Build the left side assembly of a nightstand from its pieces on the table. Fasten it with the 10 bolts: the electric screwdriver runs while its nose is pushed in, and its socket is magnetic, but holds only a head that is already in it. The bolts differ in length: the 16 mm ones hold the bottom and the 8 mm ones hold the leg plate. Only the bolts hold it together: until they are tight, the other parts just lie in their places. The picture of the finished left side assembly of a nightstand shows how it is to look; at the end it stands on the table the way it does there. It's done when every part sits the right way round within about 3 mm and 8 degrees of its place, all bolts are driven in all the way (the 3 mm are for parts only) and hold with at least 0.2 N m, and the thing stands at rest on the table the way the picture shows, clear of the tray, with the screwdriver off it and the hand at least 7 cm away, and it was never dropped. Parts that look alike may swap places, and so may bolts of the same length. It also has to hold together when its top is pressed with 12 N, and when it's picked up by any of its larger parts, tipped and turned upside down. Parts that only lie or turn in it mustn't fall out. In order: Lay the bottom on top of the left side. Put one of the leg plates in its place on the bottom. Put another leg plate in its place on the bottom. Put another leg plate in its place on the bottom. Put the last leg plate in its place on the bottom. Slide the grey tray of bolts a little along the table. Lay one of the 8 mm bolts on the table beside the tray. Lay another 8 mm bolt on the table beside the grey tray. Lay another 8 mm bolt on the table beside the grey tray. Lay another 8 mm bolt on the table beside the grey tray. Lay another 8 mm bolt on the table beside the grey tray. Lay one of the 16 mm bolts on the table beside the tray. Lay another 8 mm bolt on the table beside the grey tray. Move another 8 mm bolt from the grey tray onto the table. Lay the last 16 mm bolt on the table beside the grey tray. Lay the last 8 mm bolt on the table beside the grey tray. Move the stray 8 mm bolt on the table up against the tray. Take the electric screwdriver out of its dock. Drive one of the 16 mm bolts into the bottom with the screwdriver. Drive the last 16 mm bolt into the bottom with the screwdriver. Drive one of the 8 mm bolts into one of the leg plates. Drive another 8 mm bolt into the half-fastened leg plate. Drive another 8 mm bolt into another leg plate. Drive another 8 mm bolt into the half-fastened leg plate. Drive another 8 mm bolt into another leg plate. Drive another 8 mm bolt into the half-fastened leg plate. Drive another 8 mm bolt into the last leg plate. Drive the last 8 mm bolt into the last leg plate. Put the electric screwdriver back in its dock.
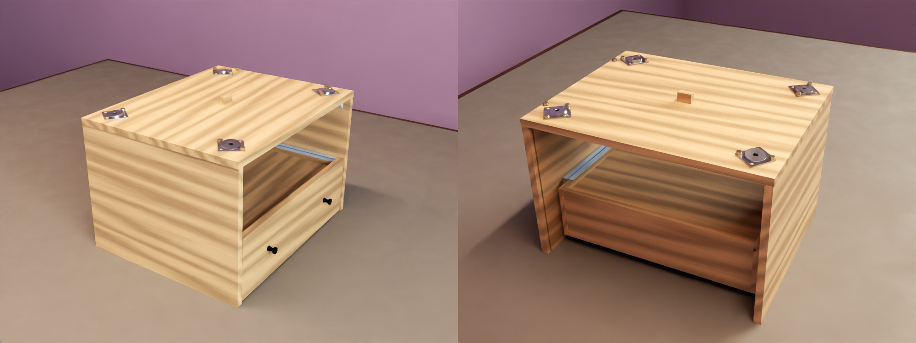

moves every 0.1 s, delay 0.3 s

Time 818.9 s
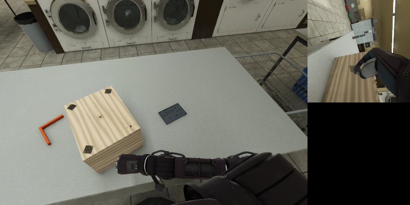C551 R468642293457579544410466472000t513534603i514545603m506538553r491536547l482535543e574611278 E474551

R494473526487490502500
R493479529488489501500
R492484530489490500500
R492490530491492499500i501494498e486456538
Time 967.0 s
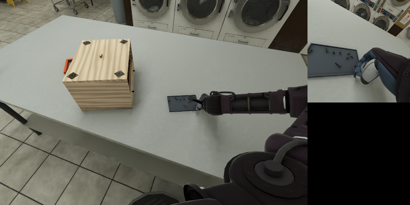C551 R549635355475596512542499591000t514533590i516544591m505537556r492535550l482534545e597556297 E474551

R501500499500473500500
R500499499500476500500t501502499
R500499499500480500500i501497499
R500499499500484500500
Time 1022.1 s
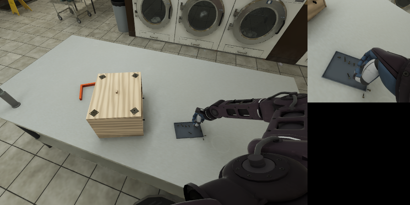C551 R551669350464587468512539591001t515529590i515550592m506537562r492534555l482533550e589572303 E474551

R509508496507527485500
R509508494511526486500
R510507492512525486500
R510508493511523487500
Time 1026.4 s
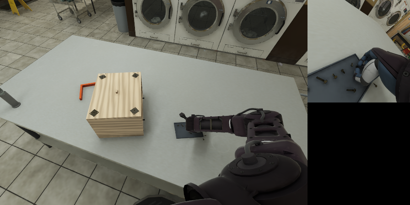C551 R559680351495599510587500549001t515529590i515550591m506537562r492534555l482533550e578590302 E474551

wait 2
R500500499
R500500498t500503500i500497500
Rt500505500i500495500
R500500499499500500500
Rt500504500i501495500
Rt500503500i501496500
Rt500501500i500499500
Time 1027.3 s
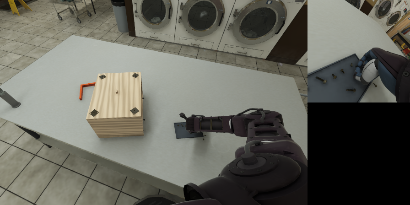C551 R559680351495599510587500549000t515532590i515547592m506537562r492534555l482533550e578590302 E474551

Rt500501498i500498498m500500499l500500499
Rt500502498m500500497r500500497l500500498
Rt501503498i501496498
R499500499i501497499m500500497l500500498
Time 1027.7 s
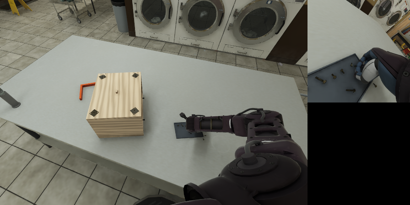C551 R559680351494599509587500549000t515534591i516544592m506537562r492534555l482533550e578590302 E474551

Rm500500497r499500498l500500498
Rt500504498r499500498
Rm500500498l500501498
Rm500500498r500501498
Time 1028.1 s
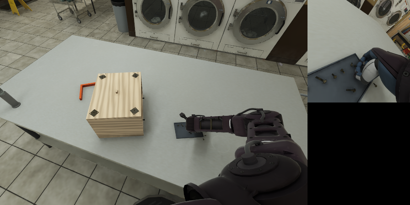C551 R559681351494599509587500549000t515533590i516544592m506537559r492534552l482533548e578590302 E474551

Re503516482
R499499500
R502497498l500500499
R500494500
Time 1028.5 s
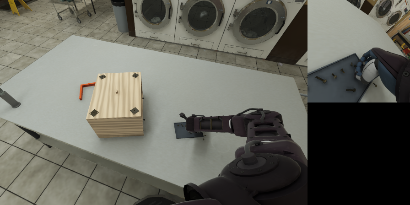C551 R559681351494599510587500549000t514534590i517544592m506537556r491535550l482534546e578590302 E474551

R500493499
R501492497
R503492493
R504493492
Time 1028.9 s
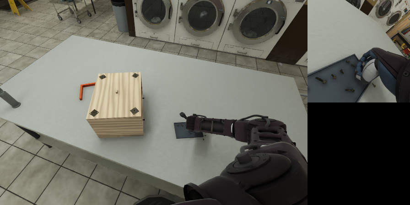C551 R559679351494599509587500549000t515535590i517543591m506537556r492535549l482534545e579593298 E474551

R502496495
hold
hold
hold
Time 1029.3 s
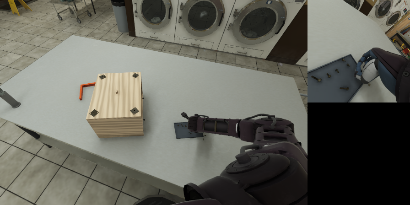C551 R561676349494599510587500549000t515535590i517543591m506537556r492535549l482534545e582591297 E474551

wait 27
R501498497t501501499i500499499m500500501r500500501l501500501
R502496495t500498500i499503500m500500504r500499502l501499503
R501496495t500495500i499506500m499500505r500499506l500499503
Rt500495501i499506501m499500505
Rt500496501l500500501
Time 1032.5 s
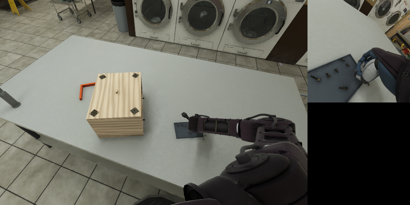C551 R561676348494599509587500549000t515535590i517543591m506537556r492535549l482534545e583590297 E474551

Rl500500501
Rl500500501
Rl500500501
Rl501500501
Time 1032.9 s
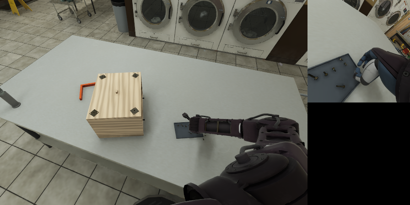C551 R561675347494599510587500549001t515529591i515550592m505537562r492534555l482533548e584589297 E474551

Rl501500501
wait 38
Re499495506
Re498490512
Re497489514
Re496489513
Re495489512
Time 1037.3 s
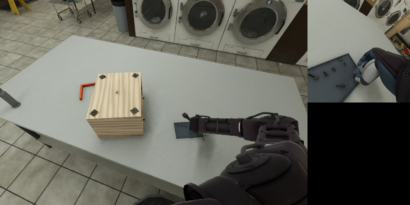C551 R561675347495599510587500549002t515529591i515550592m505537562r492534555l482533550e583588298 E474551

Re495490512
Re494490513
Re494491512
hold
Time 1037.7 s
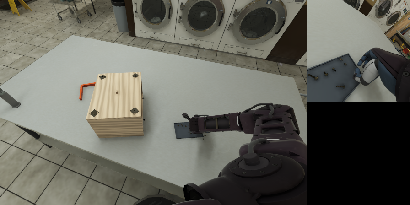C551 R561676347494599510587500549002t515529591i515550592m505537562r492534555l482533550e582584303 E474551

hold
R500500499
hold
hold
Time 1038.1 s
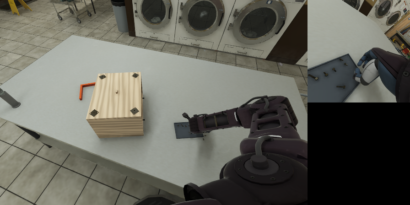C551 R561675347494599510587500549002t515529591i515550592m505537562r492534555l482533550e580580307 E474551

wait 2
R499491499
R499477499
R498475500
R499485500
hold
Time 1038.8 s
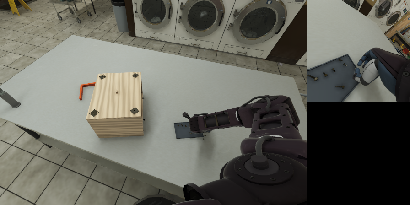C551 R561673347494599509587500549002t515529591i515550592m505537562r492534555l482533550e581580307 E474551

hold
R499500500
hold
hold
B501502493
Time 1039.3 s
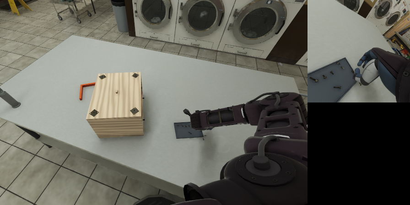C551 R561668347494599510587500549002t515529591i515550592m505537562r492534555l482533550e583576306 E474551

B505506478
B509511461
B512515448
B513516442
B513516443
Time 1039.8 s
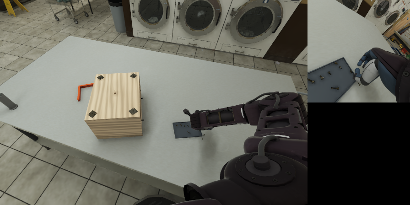C551 R561668347494599509587500549002t515529591i515550592m505537562r492534555l482533550e583576306 E474551

B511513451
B507509466
B503504485
hold
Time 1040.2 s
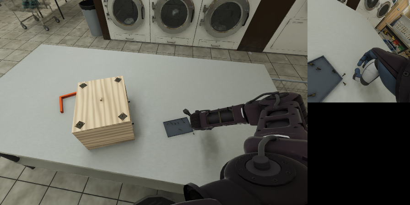C551 R561668347494599510587500549002t515529591i515550592m505537562r492534555l482533550e584576307 E474551

hold
hold
hold
hold
